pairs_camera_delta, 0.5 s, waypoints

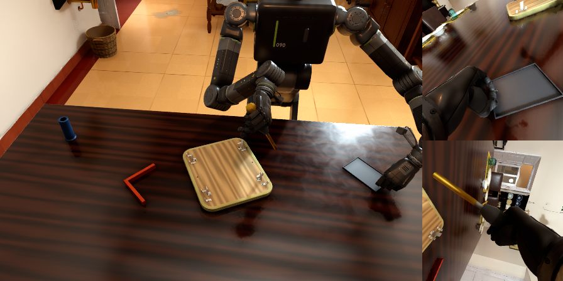R 100 -24 1005, -75 66 7, 41 55 -73, 0, tips 13 54 118, 19 48 125, 5 37 118, -10 39 73, -22 37 70. L 621 159 1187, -16 57 81, 78 -43 46, 0, tips 18 -39 106, 20 -51 108, 7 -45 64, -10 -42 58, -22 -41 52. Base. Camera 943, -1 -73 -68

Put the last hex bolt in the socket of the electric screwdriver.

R: position x=+36 y=+15 z=+3 rotation rx=+0.0 ry=+0.0 rz=-0.1 thumb thumb_x=+0 thumb_y=+10 thumb_z=-5 index index_x=+0 index_y=-14 index_z=-6 middle middle_x=+0 middle_y=+1 middle_z=+1 ring ring_x=+0 ring_y=+1 ring_z=-7 little little_x=+1 little_y=+2 little_z=-11 | L: position x=-36 y=-8 z=-6 rotation rx=+4.7 ry=-6.6 rz=+0.9 thumb thumb_x=+1 thumb_y=-4 thumb_z=-2 index index_x=+0 index_y=+3 index_z=-2 middle middle_x=+0 middle_y=+0 middle_z=+0 ring ring_x=+0 ring_y=+0 ring_z=+0 little little_x=+0 little_y=+0 little_z=+0 | base forward=+0 left=+0 turn_left=+0.0
